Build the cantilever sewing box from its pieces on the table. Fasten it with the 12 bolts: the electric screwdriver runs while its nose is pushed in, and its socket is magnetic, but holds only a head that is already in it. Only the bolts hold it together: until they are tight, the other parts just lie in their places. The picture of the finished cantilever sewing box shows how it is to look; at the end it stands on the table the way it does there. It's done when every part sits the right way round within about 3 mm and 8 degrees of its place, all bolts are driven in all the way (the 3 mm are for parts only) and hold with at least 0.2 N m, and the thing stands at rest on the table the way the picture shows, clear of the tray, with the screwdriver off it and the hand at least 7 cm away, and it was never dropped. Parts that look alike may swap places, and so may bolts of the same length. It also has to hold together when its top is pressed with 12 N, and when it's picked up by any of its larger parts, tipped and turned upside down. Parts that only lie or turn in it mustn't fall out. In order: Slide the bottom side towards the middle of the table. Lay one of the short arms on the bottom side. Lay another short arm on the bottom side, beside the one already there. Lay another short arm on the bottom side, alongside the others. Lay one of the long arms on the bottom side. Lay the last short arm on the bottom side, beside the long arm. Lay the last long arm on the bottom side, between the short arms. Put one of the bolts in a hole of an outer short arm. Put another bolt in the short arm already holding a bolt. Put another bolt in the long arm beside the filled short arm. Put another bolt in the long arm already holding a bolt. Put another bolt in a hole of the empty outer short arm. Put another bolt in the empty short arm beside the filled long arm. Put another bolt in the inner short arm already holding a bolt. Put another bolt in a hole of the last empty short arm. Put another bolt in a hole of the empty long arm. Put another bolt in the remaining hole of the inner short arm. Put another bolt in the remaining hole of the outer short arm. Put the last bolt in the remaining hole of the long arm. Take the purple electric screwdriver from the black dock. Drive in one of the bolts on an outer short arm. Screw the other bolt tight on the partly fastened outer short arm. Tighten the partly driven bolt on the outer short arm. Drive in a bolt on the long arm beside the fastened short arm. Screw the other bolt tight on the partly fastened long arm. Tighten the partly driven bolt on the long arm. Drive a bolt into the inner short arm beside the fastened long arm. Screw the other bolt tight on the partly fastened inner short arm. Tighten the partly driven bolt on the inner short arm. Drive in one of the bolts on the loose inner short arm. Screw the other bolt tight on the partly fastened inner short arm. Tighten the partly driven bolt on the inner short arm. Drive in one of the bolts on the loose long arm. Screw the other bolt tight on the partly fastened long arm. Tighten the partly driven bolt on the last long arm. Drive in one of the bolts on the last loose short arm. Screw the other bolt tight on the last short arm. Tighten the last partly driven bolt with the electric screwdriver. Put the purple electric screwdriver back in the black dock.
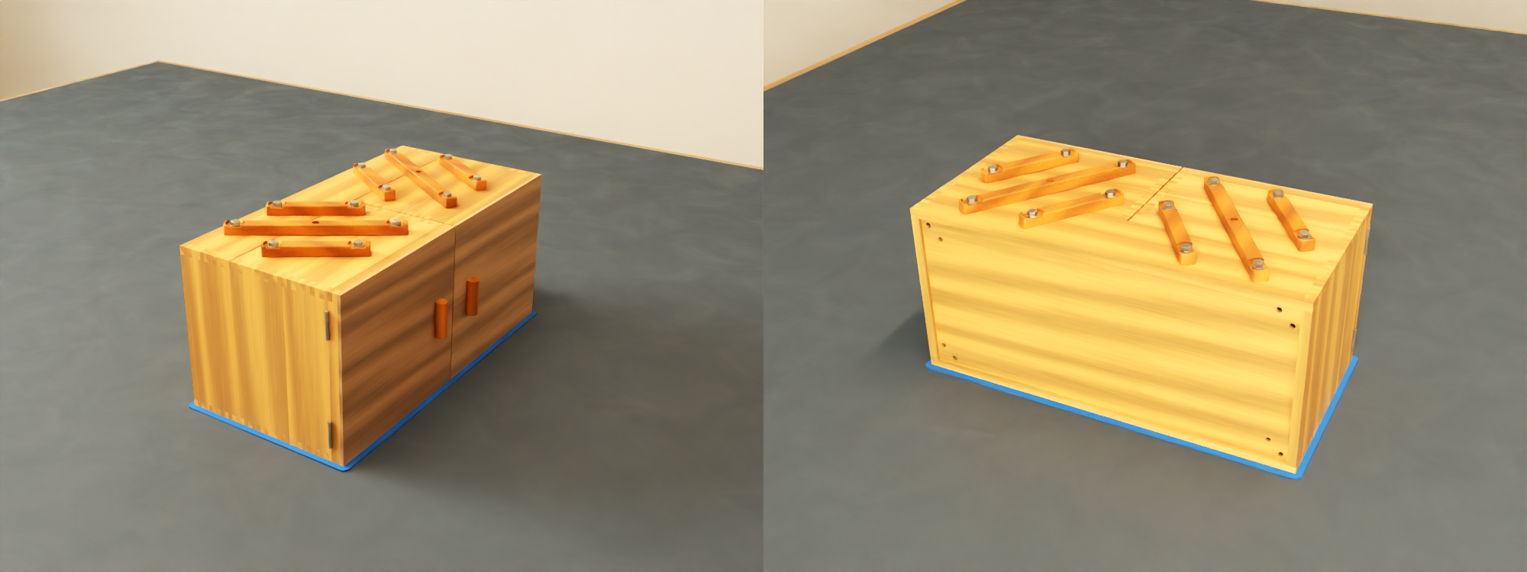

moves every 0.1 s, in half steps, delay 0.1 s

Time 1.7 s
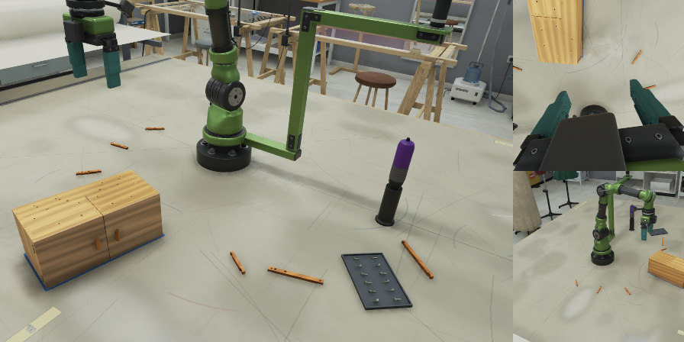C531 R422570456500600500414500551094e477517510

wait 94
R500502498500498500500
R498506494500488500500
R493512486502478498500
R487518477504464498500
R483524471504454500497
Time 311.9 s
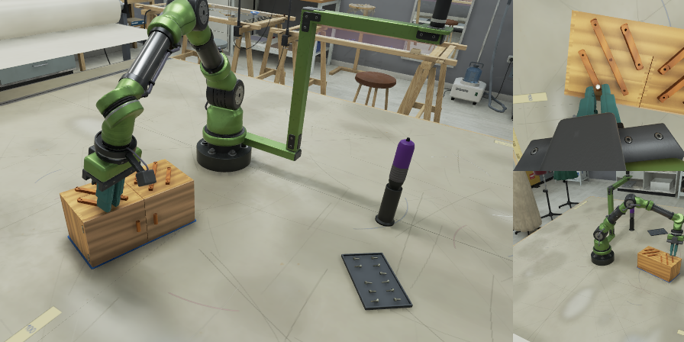C531 R437617410475596513545500589012e469534473

R531456488496496494500
R553450485495496490505
R572464488493494484500
R582488494491490478504
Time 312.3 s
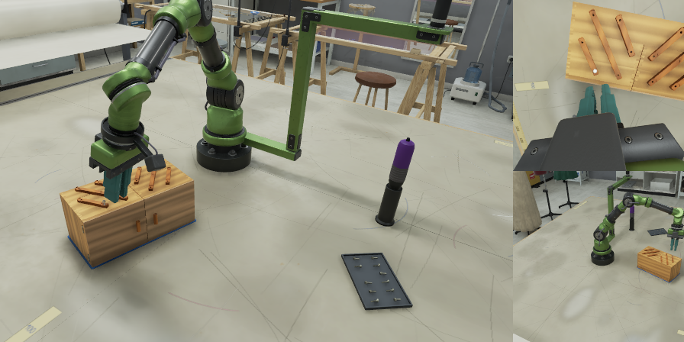C531 R444608408478597510544500590012e471532475

R584508498491488476500
R584516500489488475503
R582520500489490473500e493490518
R582518498491490472503
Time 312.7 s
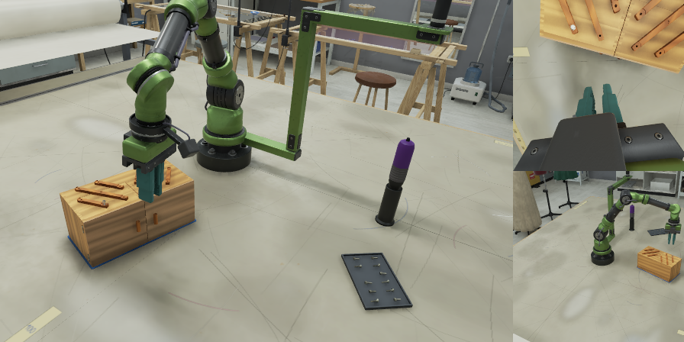C531 R461608407494600502536500593016e473528479

R584520498493488472500
R586522496493488472500
R584522496491488472500
R582520498493488472503
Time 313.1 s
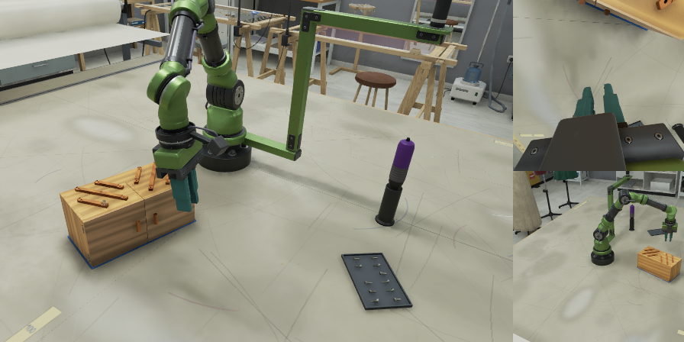C531 R479613406514599496528500596019e472528481

R582518496493490472500
R582520492495490472500
R582520492495488472500
R582518492495488472500
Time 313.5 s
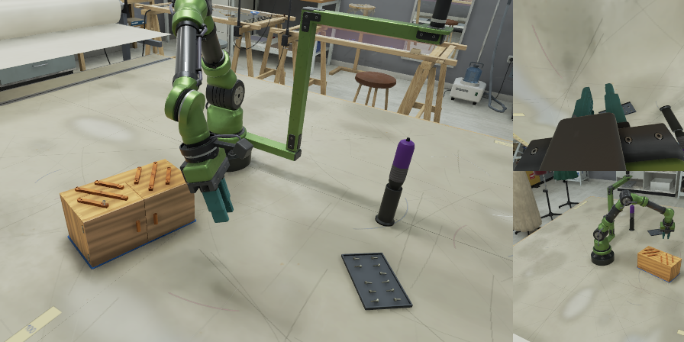C531 R497617405534594493520500598022e470529479

R582516492495488472500e481526473
R584516490497490472503
R581516488497490474500
R583514486497490474500
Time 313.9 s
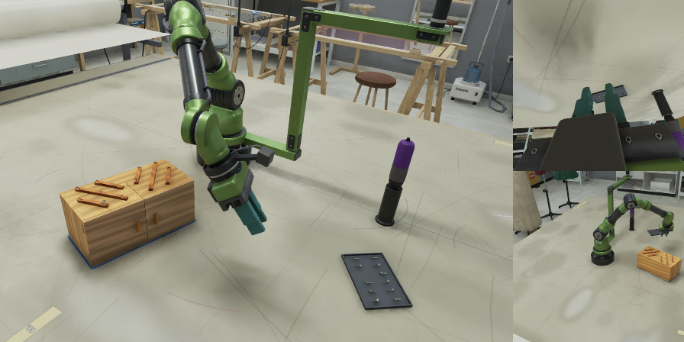C531 R515621403553585494512500599022e467535473

R583516486497490474500
R583520486499490474500
R585520488499490476500
R585518488499490476500e502560454
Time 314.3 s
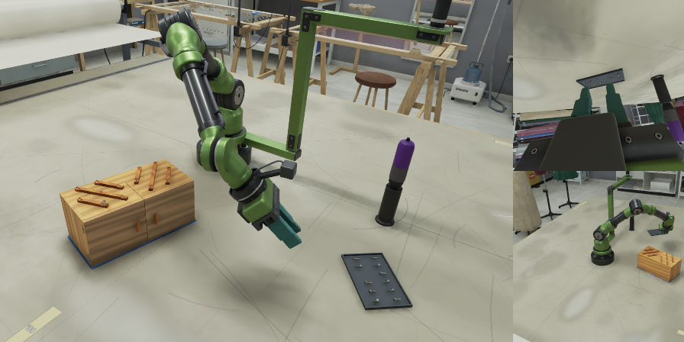C531 R533625400568573497504500600025e466544463

R586516490499490476500
R583518488501492478500
R583520488501492478500
R583522488501492478500
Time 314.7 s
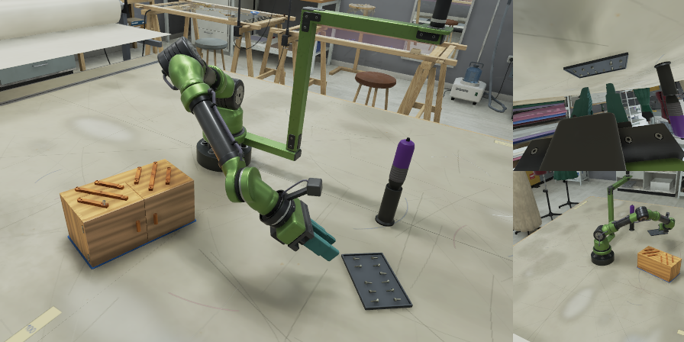C531 R551628398579561503497500600025e468557454

R574528490501492478500
R564534491501494482500
R542540494499496488500
R522538495500498494500
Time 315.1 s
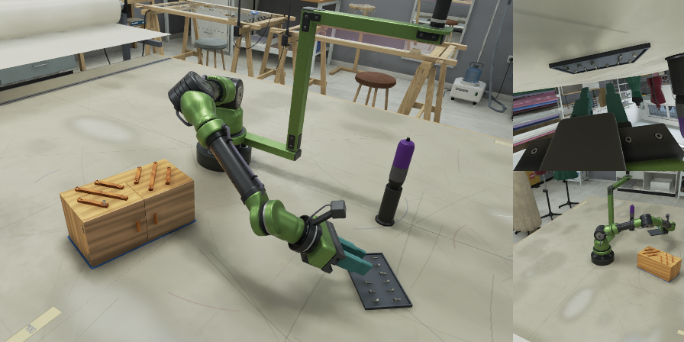C531 R567634395587548508491500600025e475572446

R508524498
hold
R500502500
hold
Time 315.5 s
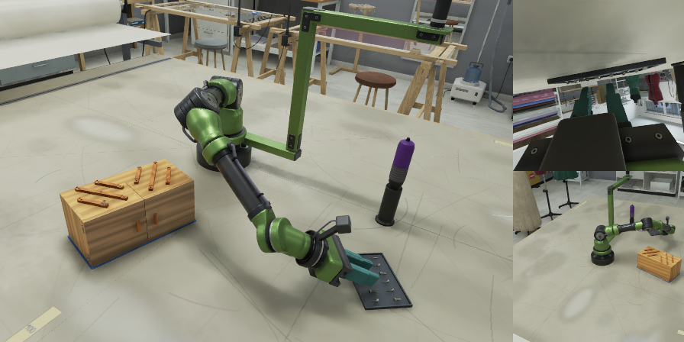C531 R570640395589545509490500599025e477578444

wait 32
R500500500500498500486
R500502502500494500500
R500506502500494500500
hold
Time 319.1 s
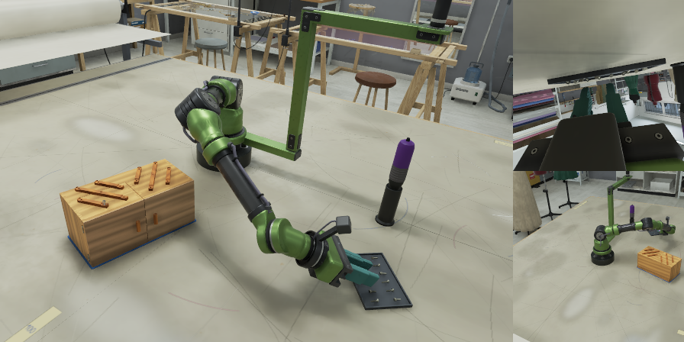C531 R570640395588546511488500599025e477578444

R500504502
R500504500
R500504500
R500504500
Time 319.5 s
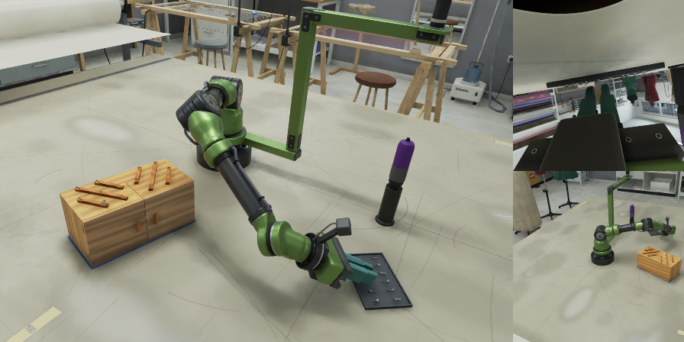C531 R570641395588545512487500599011e478579444

R500506500
R500506500
R500506500
R502508502
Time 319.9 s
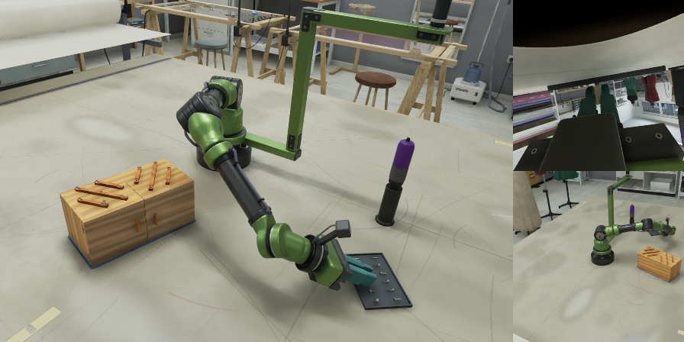C531 R570642395588545512487500599011e478580444

R502508502
hold
R500502500
R500504498
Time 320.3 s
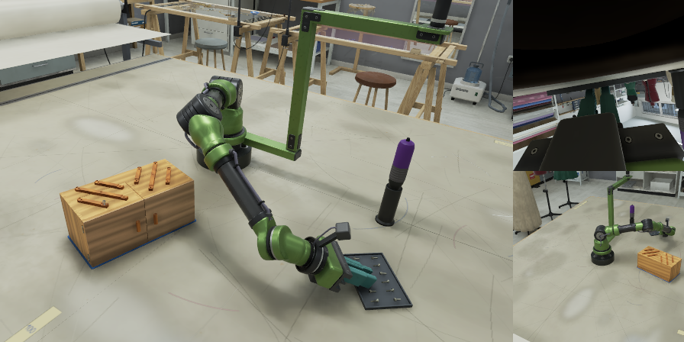C531 R570643395588545512487500599011e478581443

R500504498500498500489
hold
R500502502500500500500
hold
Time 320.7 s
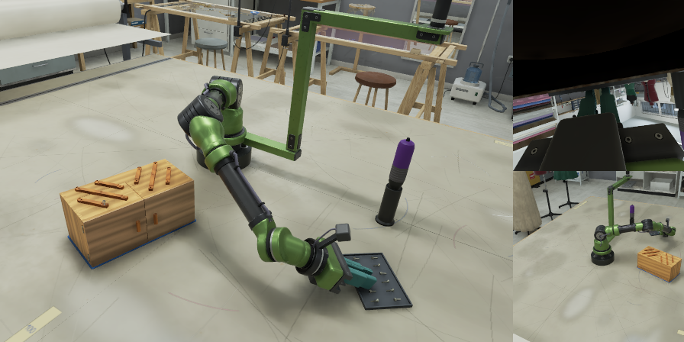C531 R570644395588545513486500599011e479582443

hold
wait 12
R498496500
R494480502500502502500
R480464503498508506500e471458512
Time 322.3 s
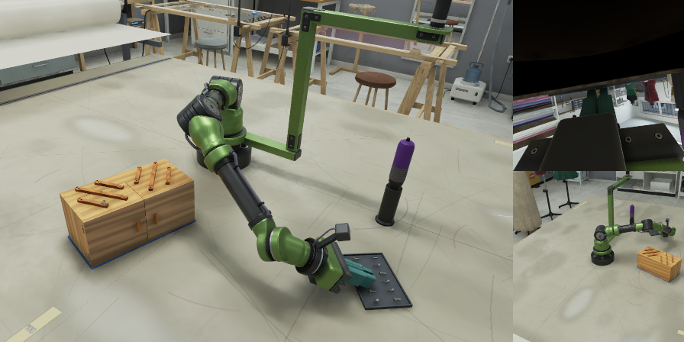C531 R570643395588545512486500599006e478581443

R456458508499516512500
R434462511499524516500
R422466510501528520500
R420472508501528522500
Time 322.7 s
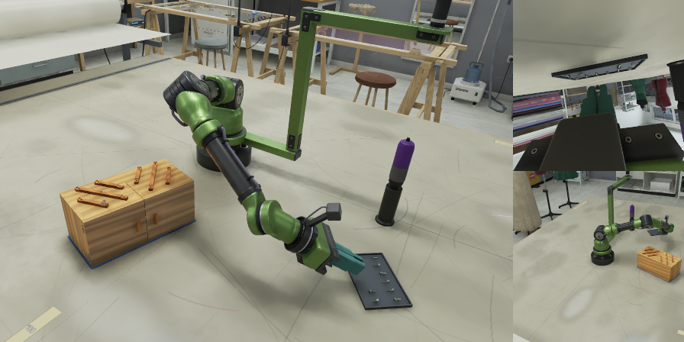C531 R562636397585552502498500600006e469568448

R422478508503528522500
R422482510503530522500
R425482512505530522500
R424482510507530522500
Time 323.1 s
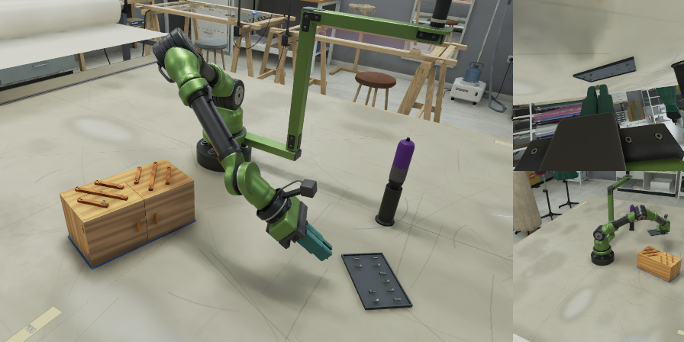C531 R545630399575565485520500598006e464550460

R424480508507530522500
R422478510507528522500
R422480510509528520500
R422482510511530519500
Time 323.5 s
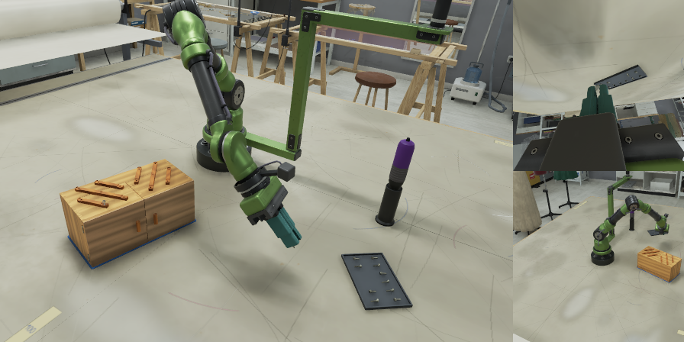C531 R528626401559577473541500591006e468535472

R422482508513530519500
R420478506513530519500
R418476506513530517500
R418476508515530517500
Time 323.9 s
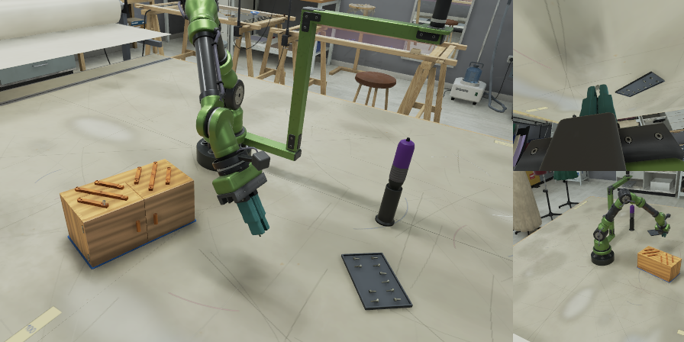C531 R511622403541586469560500580006e475527482

R416480506515528515500
R416484506517528515500
R416484504517530515500
R420484506517530515500
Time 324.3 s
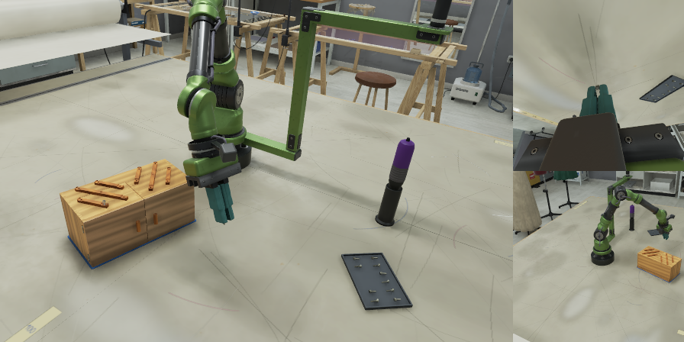C531 R493617404525593472576500565006e479524486

R422482508519530513500
R424478510519530511500
R424478510520530509500e490506491
R422478510520530509500
